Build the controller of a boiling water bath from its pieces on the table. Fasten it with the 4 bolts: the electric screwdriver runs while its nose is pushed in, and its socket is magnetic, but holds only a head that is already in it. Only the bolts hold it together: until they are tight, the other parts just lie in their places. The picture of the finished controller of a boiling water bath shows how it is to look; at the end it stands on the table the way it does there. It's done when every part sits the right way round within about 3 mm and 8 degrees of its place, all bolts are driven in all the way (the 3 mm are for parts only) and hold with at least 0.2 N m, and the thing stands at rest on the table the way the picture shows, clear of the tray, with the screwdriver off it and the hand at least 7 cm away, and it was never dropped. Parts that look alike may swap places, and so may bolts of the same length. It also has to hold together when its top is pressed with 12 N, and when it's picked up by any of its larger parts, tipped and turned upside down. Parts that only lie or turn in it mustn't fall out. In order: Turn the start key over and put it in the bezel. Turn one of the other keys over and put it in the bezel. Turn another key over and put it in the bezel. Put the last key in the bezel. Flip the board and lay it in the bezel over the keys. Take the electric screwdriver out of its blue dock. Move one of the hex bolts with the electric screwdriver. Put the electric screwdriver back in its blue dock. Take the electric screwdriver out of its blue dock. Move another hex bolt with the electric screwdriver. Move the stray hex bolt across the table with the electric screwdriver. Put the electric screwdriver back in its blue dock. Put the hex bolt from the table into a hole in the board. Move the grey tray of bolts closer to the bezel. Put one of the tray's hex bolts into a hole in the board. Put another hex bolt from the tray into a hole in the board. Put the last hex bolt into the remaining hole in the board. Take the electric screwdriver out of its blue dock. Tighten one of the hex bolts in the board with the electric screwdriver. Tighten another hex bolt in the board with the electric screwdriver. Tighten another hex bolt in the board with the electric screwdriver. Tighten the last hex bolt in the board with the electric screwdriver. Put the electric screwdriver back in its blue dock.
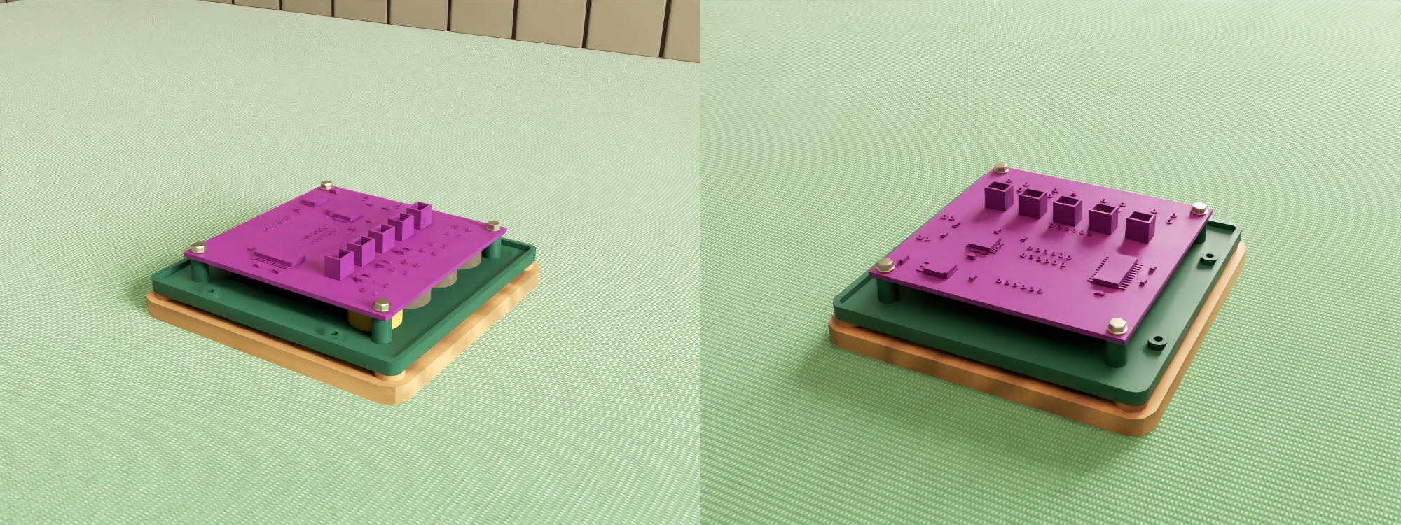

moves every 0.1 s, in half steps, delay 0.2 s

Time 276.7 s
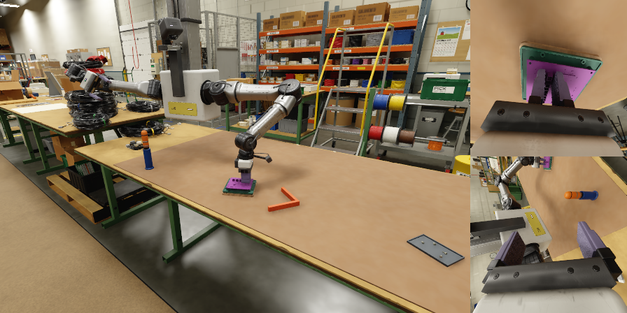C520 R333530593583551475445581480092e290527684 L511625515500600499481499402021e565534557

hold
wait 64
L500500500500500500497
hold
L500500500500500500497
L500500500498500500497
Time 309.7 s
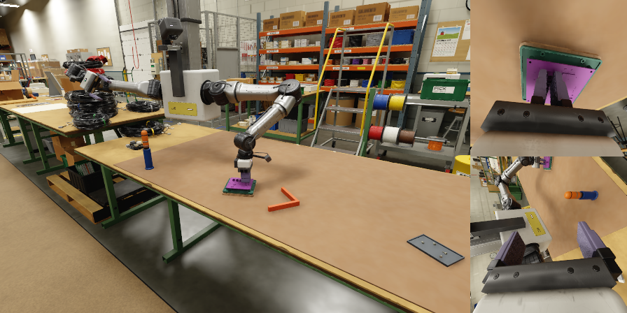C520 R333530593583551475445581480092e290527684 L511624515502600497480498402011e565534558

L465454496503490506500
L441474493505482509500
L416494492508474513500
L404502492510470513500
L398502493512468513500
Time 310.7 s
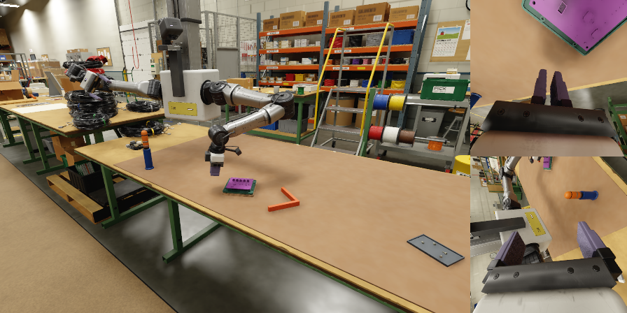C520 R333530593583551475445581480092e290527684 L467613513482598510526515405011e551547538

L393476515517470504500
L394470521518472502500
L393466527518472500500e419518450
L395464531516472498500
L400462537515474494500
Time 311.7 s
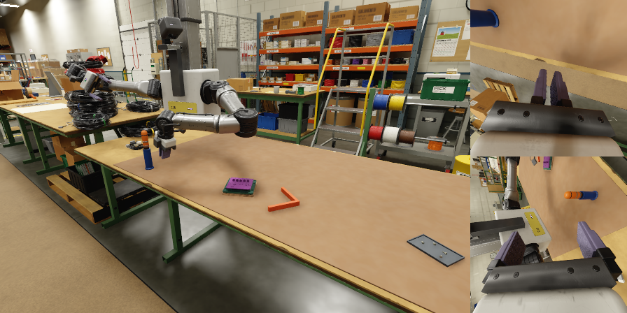C520 R333530593583551475445581480092e290527684 L415593529478594528568535435011e507557513

L458406531505488493500
R500500500 L451420542507484489500
L440440556508480485500
L436468568508478481500
L435492577505476479500
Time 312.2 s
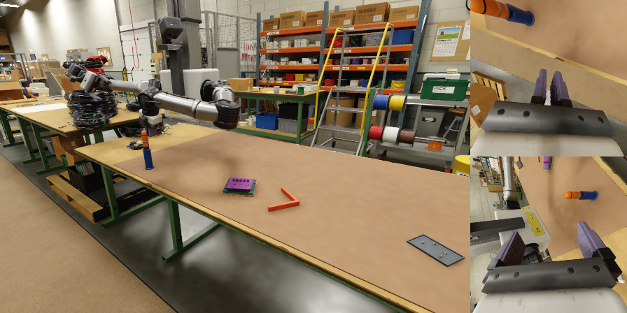C520 R333530593583551475445581480092e290527684 L401571540483593531580531449011e487546508

L440504582503474477500
L448506581501474478507e403478512
L461506571498478480500
L471502560498482482520
L481498545499486488500
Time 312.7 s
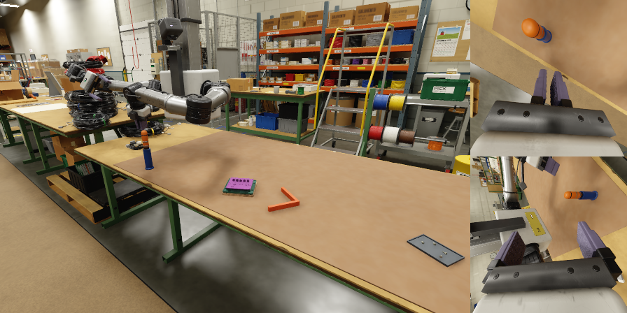C520 R333530593583551475445581480092e290528684 L386571561495595530594514470011e460541510

L488498530497490492527
L493496523497494494500
L493496523497494494522
L493498523497492492500
L493496523497492492511
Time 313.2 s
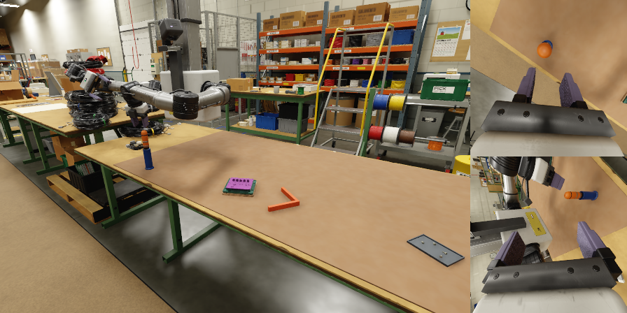C520 R333530593583551475445581480092e290528684 L382570571502596528598504480057e450538513

L494496519
L498498512500498498500
L499500506500498498500
hold
hold
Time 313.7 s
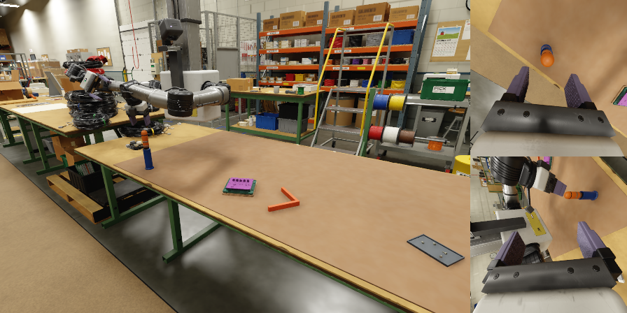C520 R333530593583551475445581480092e290528684 L381570574504596527599501483064e445536515

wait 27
L500502502500500500492
L499518510
L500536516500500500484
L500548520
L500554520500500500490
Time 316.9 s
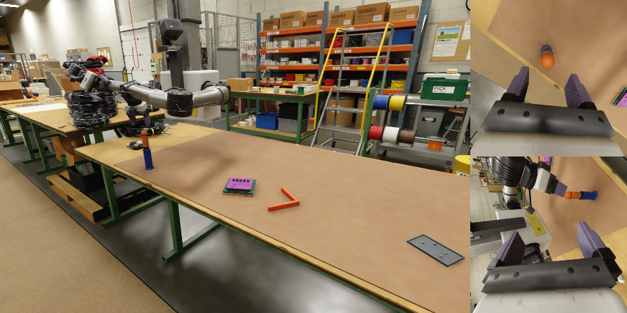C520 R333530593583551475445581480092e290528684 L381573576504596527599500483060e444538515

L502556516
L501552512
L501540508
L501528506
hold
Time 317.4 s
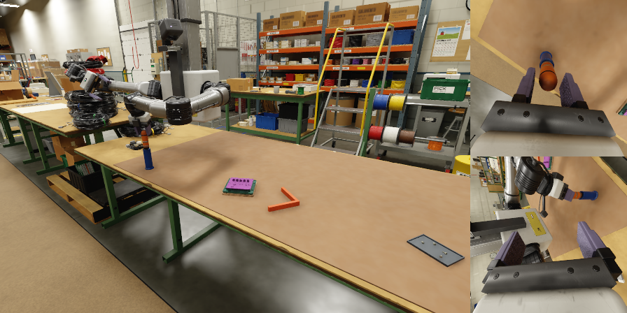C520 R333530593583551475445581480092e290528684 L381587580504596527599500483045e443547517

L500504500500500500503
hold
L500500500500500500460
L500500500500500500460
L500500500500500500460
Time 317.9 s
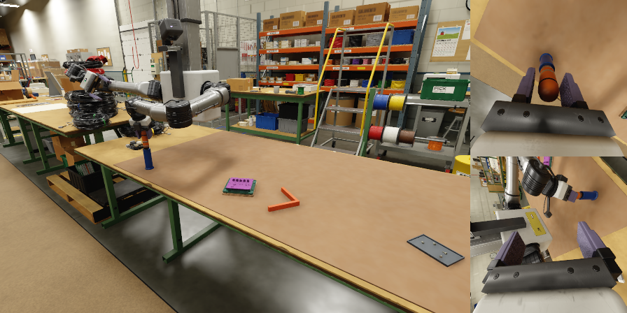C520 R333530593583551475445581480092e290528684 L381589580504596527599500483048e443548517

L500500500500500500460
L500500500500500500466
hold
hold
hold
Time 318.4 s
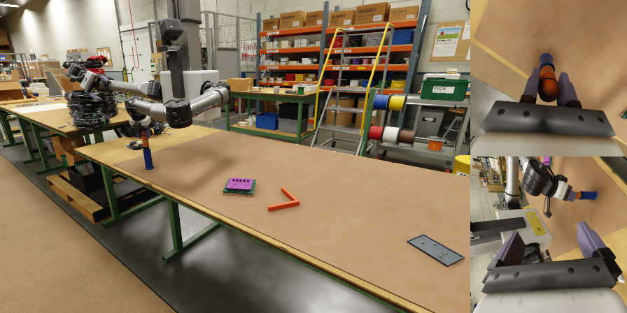C520 R333530593583551475445581480092e290528684 L381589580504596527599500483031e443548517

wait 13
L500492500
L500482500
L500464498
L500444498
L500430500
L500422500
L498420500
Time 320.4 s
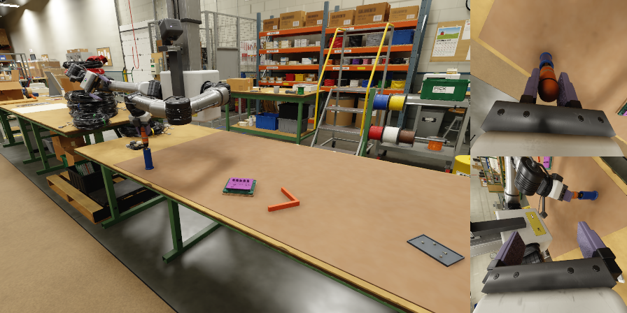C520 R333530593583551475445581480092e290528684 L381580580504596527599500483031e442541516

L500418500
L500428500
L500446498
L500468500
hold
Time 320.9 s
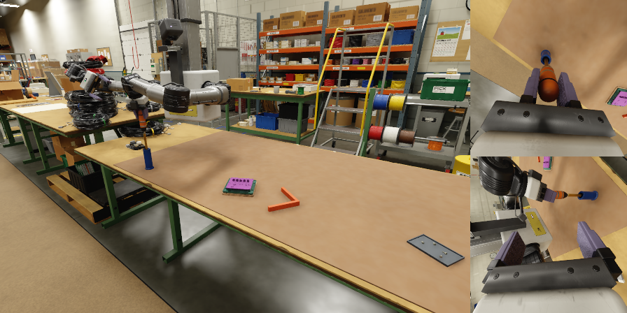C520 R333530593583551475445581480092e290528684 L381560580504596527599500484031e442530517

hold
hold
hold
hold
hold
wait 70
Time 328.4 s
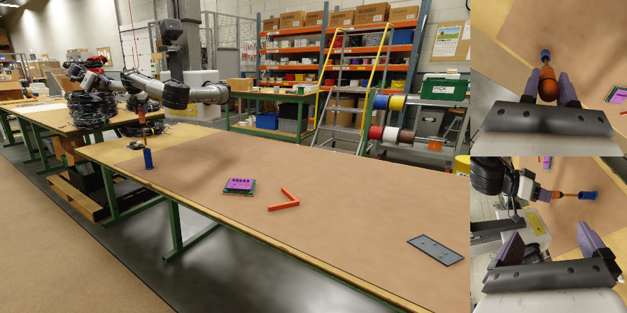C520 R333530593583551475445581480092e290528684 L381557580504596527599500483031e442529517

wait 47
B504499505
B517497519
B532494537
B543491549
B544490551
B536490542
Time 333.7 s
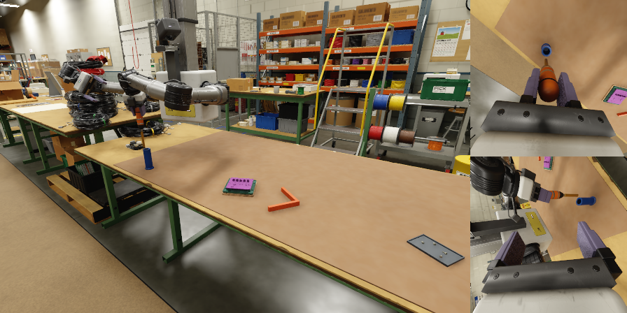C520 R330530574585551483447581475092e279528660 L380557566501596527600501493031e446529509

B520493525
hold
hold
hold
hold
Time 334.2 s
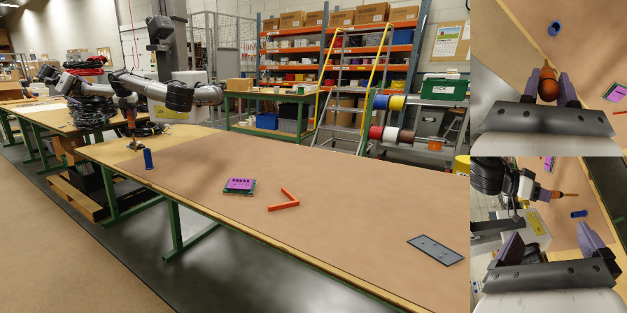C520 R328530558586551491449581470092e270528639 L378557554499596527600500501031e449529503

R498498496500500500500
L498498498
hold
hold
hold
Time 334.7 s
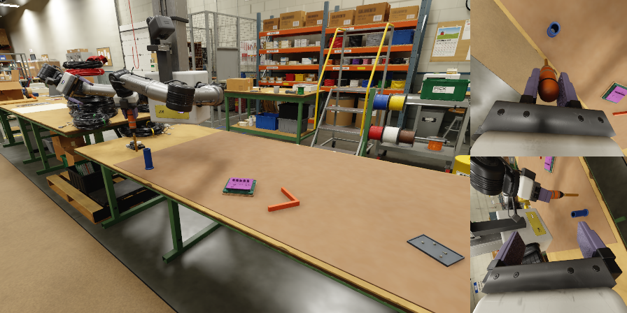C520 R328530559586550491449581471092e270528640 L378557554499596527600500501031e449529503

hold
hold
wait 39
L500498498
L492500485501500508500
L482500466504502516500
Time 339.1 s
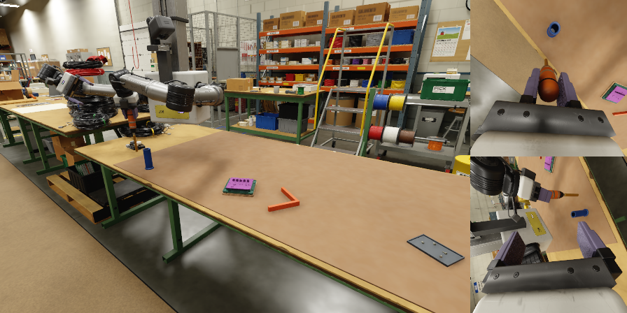C520 R328530558586550491449581471092e270528640 L378557554499596527600500501031e449529503

L473502447507502523500
L467504432508502531500
L470506421504502534500
L473506413500502534500
L476510406496502535500
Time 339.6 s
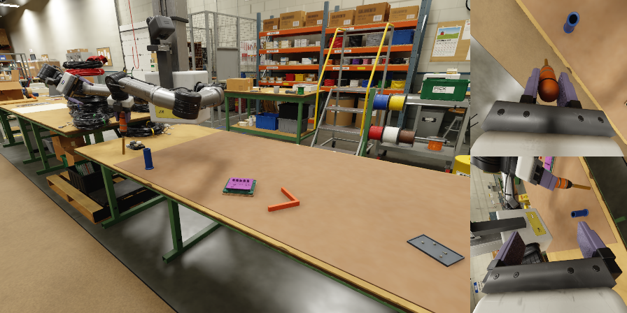C520 R328530558586550491449581471092e270528640 L370559537475591532596527500031e457538501

L482512402494500533500
L491516396492498533500
L499518393488498532500
L507522390483498528500e548528500
L512524388479496527500
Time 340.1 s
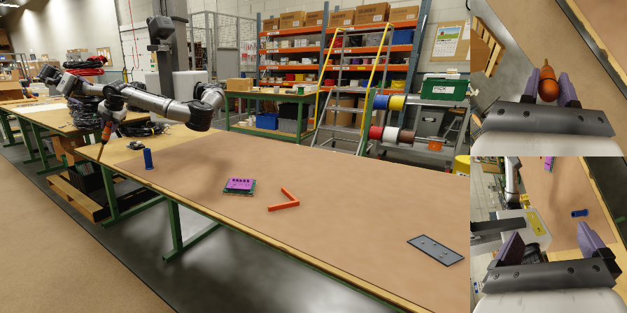C520 R328530558586550491449581471092e270528640 L368563512451583526585552497031e468549500

L522524386477496523500
L529526390476496521500
L535528395474496517500
L542530398471494514500
L548530399471494512500e545516508
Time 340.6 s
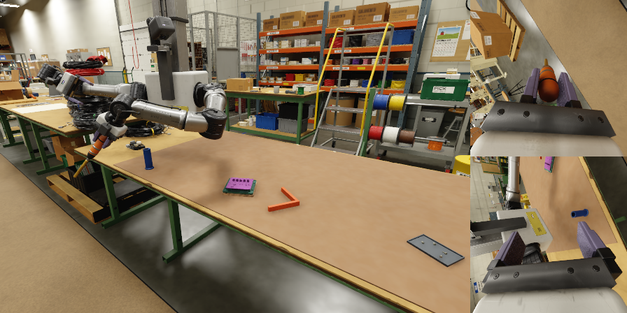C520 R328530558586551491449581471092e270528640 L375571479433574505573567485031e480556501

L554532403471494510500
L561534408470494506500
L566536411470496504500
L570534415470496502500
L574530416469494498500e540506511
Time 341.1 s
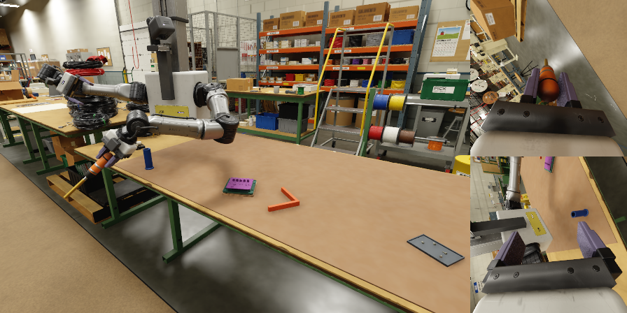C520 R328530559586550491449581471092e270528640 L389580456429569485570566471031e492562504

L579528420469494494500
L583526425469494494500
L588522431469496492500
L593516434470496488500
L597508438470496486500e544490513
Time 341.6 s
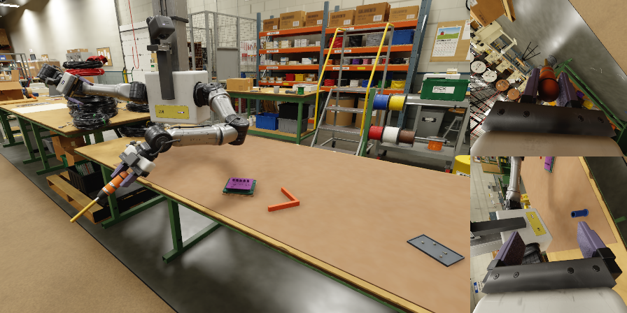C520 R328530559586550491449581471092e270528640 L412588435434565462575551458031e502564507

L601502441470496484500
L604498447470496484500
L603498453471496481500
L603500457473498479500
L602498461475498477500e538484515
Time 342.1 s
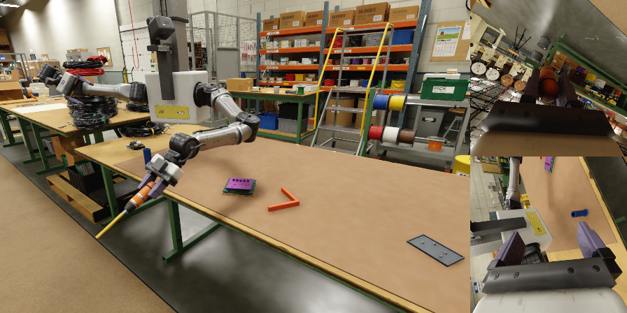C520 R328530558586550491449581471092e270528640 L439589420446562443582526450031e514562511

L604496465475498477500
L605496469477498477500
L604498475479498474500
L604498481478498472500
L605498483478500472500
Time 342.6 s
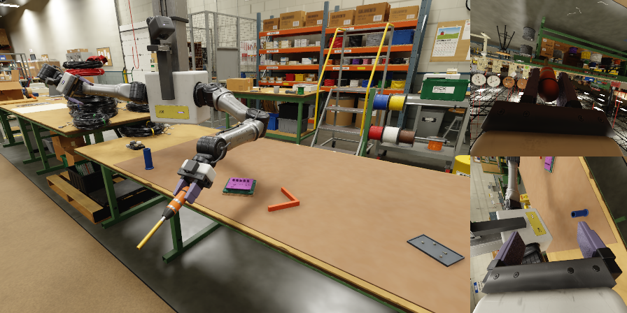C520 R328530559586550491449581471092e270528640 L468589411461558429585495448031e524559516

L605498485480500472500
L601496489482500470500e533484520
L600498494484500470500
L598498496484500470500
L599500500484500470500
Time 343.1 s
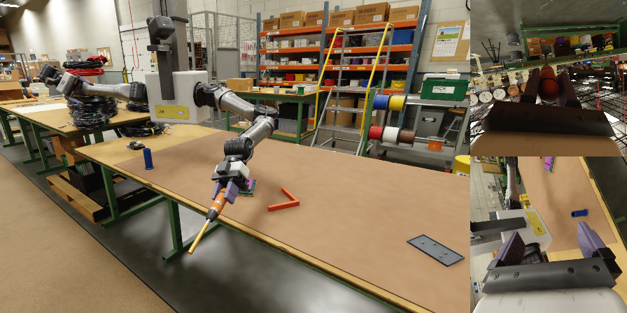C520 R328530559586550491449581471092e270528640 L496588408476554419579462452031e533556522

L597496502486500469500
L595496502486500469500
L593496505488502467500
L592496509490502467500
L590496511490500467500
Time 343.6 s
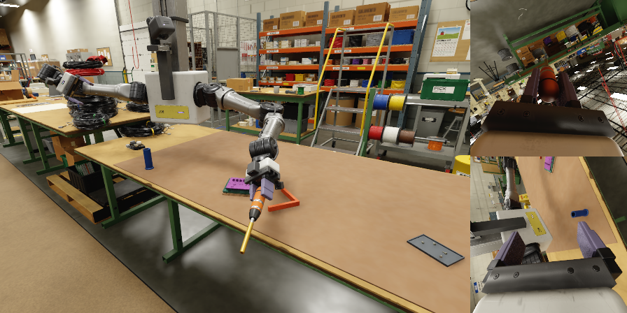C520 R328530558586550491449581471092e270528640 L522588408491548413563435457031e540554528

L592498511490500467500
L588498513492502469500
L585498516492502467500
L583496518492502467500
L583496520494502467500
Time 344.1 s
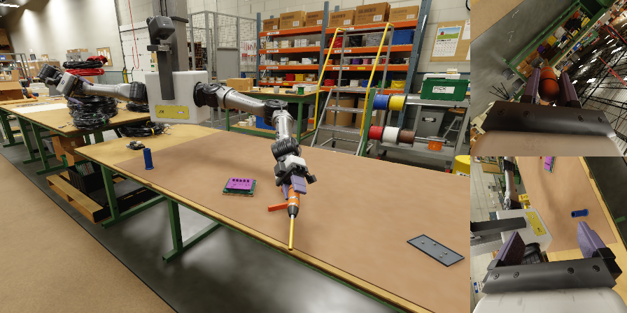C520 R328530558586550491449581471092e270528640 L546588412504542409538416462031e546552534

L583496520496500466500
L581498520496500466500
L577498523496502466500
L576498525496502466500
L576498525498502466500
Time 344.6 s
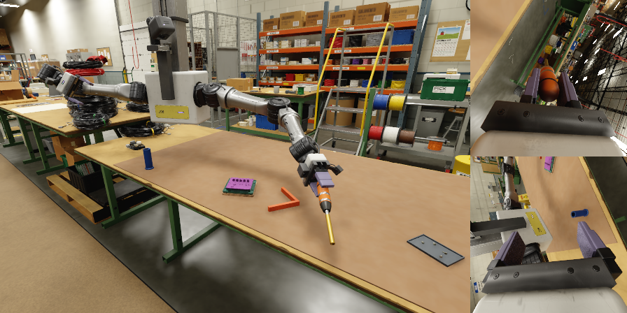C520 R328530558586551491449581471092e270528640 L568587418515535408509407466031e550550539

L572496525500502466500
L570494526500502466500
L570494528498502466500
L568496528498502468500
L564500528500502468500
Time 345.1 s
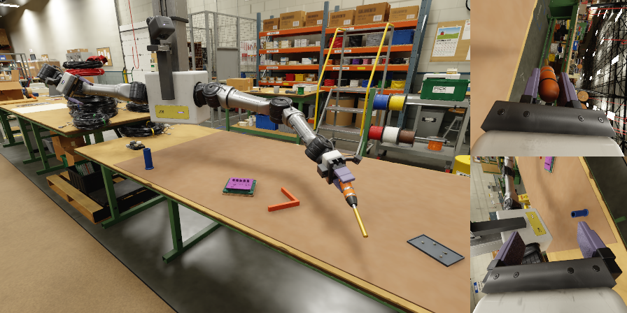C520 R328530558586551491449581471092e270528640 L587587426523528407477409466031e553552544

L560498529502502466500
L560498529502502466500
L560494529502502466500
L558488529502500466500
L554482532502500468500
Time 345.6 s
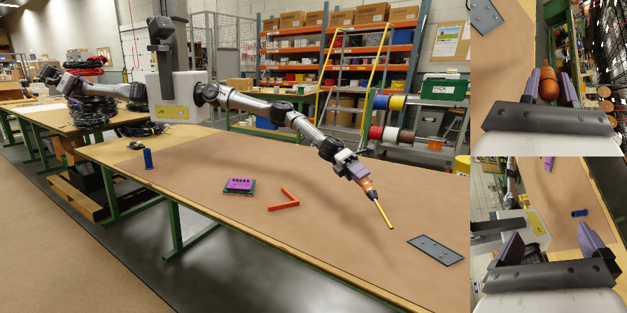C520 R328530559586551491449581471092e270528640 L606586435530521407446423465031e554557548

L552480532504502467500
L552474532506502465500
L548468532504502465500
L546464533504502467500
L546462533506502467500
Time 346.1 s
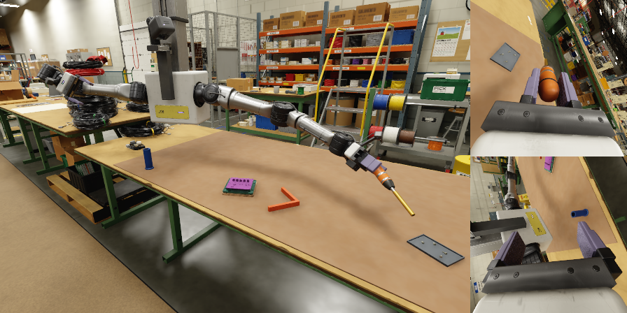C520 R328530558586551491449581471092e270528640 L618581444534516407426444464031e556557552

L544460531506502467500
L544460531506502467500
L542458531506502465500
L540458531506500465500
L538458530506500467500
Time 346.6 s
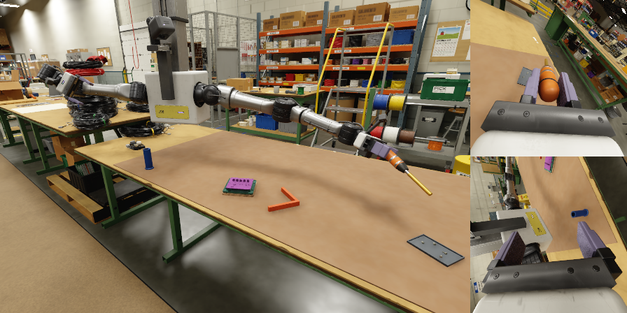C520 R328530558586551491449581471092e270528640 L630570453536511407412472462031e558552554

L536458530506502469500
L525470521503502479500
L509488507501500492500
L500498500
hold
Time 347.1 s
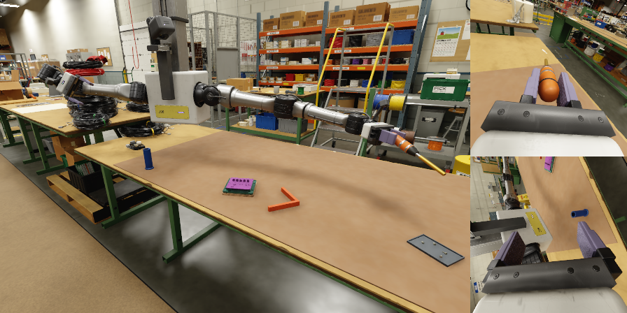C520 R328530559586550491449581471092e270528640 L637563459537508407408494462031e559549555

hold
hold
hold
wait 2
L506492503501500494500
L513486510502500488500
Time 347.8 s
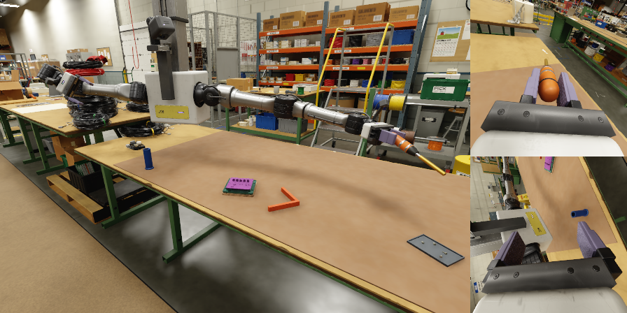C520 R328530558586551491449581471092e270528640 L637563459537508408408494462031e559549555

L511486509501502490500
L506492503
hold
L500500500
hold
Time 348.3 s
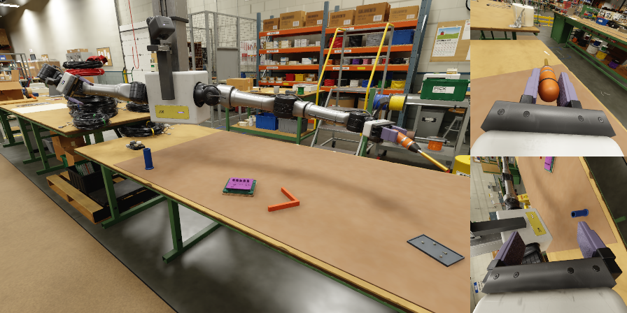C520 R328530559586551491449581471092e270528640 L639560460537507407407500463031e559548554

hold
hold
hold
hold
hold
hold
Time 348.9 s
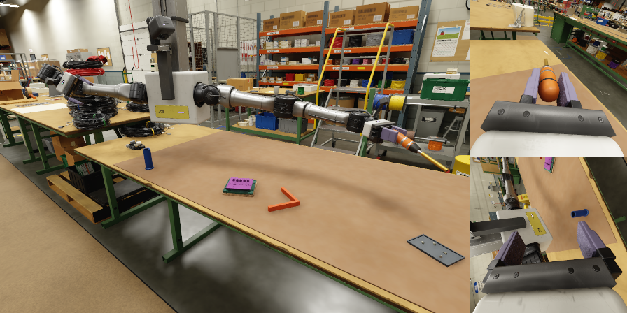C520 R328530558586551491449581471092e270528640 L639561460537507407407500463031e559549555

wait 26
R500502500 L502500500
R500510500 L502508500
R500522500e500522500 L500520498e502516502
R500532500e500538498 L500532498e505528505
R502542500e500546498 L500542500e502542504
R502548500e500550498 L502544500e500548502
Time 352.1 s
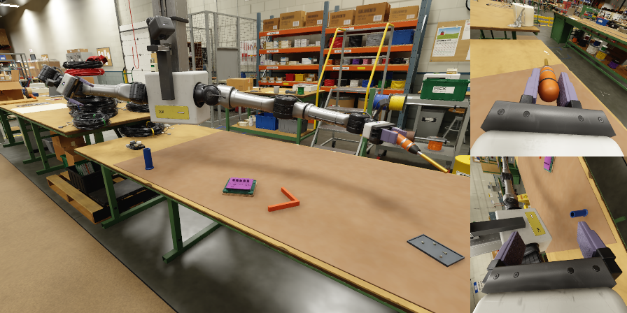C520 R328533558586551491449581471092e270533640 L639564460537507407407500463031e559552554

R500558498e500558500 L502554500e500558500
R500564498e500564500 L502562500e500566500
R500568500e502570500 L500568498e502570502
R500570500e502572502 L500570498e504574503
R500572500e502572502 L502570498e506574503
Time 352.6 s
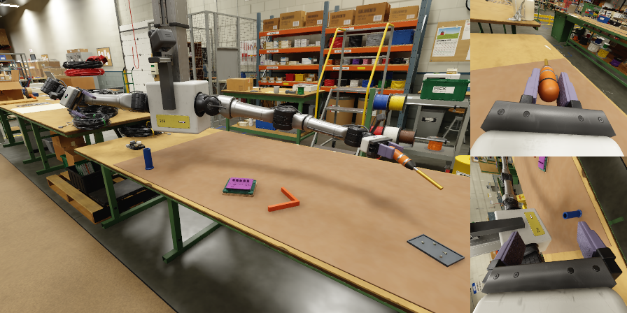C520 R328549558586551491449581471092e270549639 L639580461537507407407500463031e558568554

R502570500e504572501 L504570498e508574503
R500568500e504568501 L504564498e511572505
R500562500e504562501 L506560497e513568506
R500554500e504556500 L505554495e515562508
R502548500e504548500 L505546495e517556508
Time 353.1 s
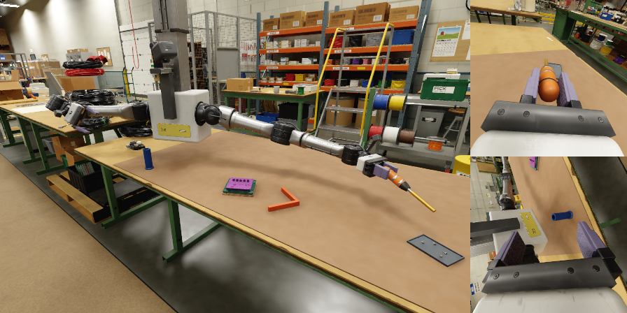C520 R328568559586550491449581471092e269567640 L638598461538507408408500462031e557586553

R502538498e504538500 L507536495e517548510
R500526498e504528500 L507526495e517536508
R500516500 L505514495e517524508
Re504506501 Le515512508
Le511504507
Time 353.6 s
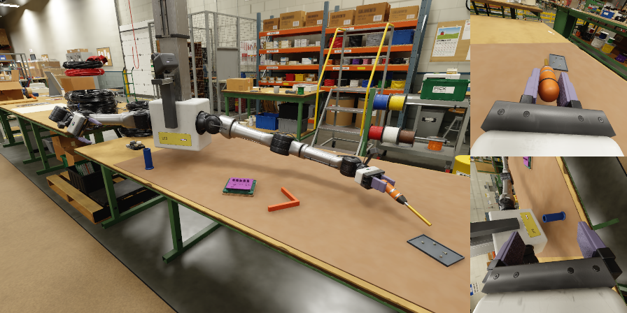C520 R328578558586551490449581471092e269578639 L638609461538507408407500462031e557596554

Re504488503
hold
hold
hold
hold
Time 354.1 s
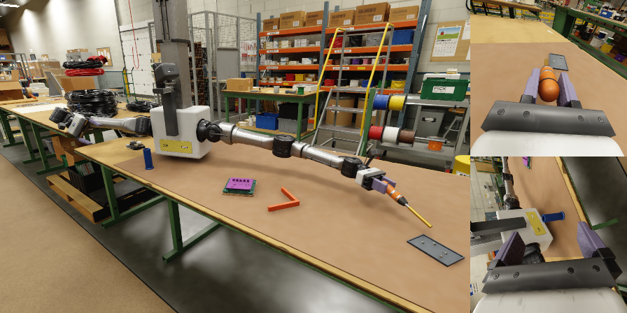C520 R328579559586551491449581471092e270577640 L639609460537507407407500463031e559597555

hold
hold
hold
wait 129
L500500498500498500500
L497504494500496500500
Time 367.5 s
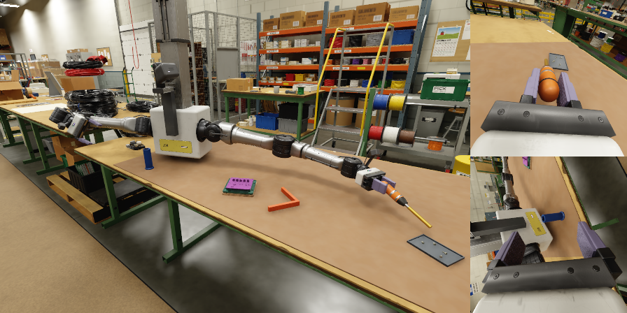C520 R328579559586551491449581471092e270577640 L639610460537507407407500463031e559597555

L493510489500496498500
L490514485498494498500
L488516485498494500500
L491516489500494500500
L495514493
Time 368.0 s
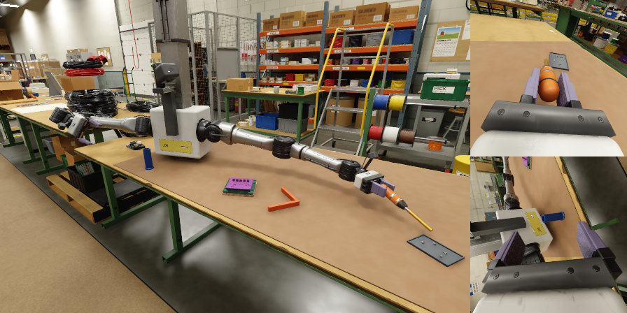C520 R328579559586551491449581471092e270577640 L636613457542507409409501458031e559600556

L498514498
L498512498
L494510497
L489506493500502500500
L486504486
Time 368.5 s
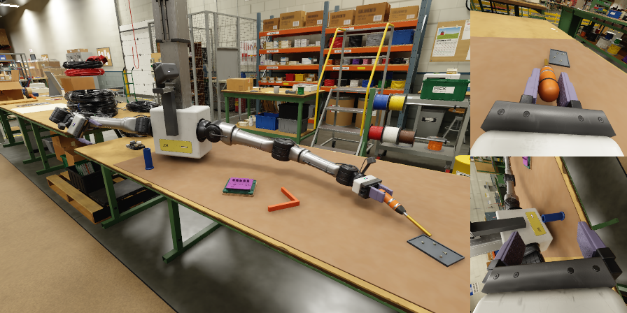C520 R328579559586551491449581471092e270577640 L636616457543506410410501457031e558603556

L485502480500500500500
L485502476500500502500
L485502474500502502500
L482500472500504504500
L480500472500504504500
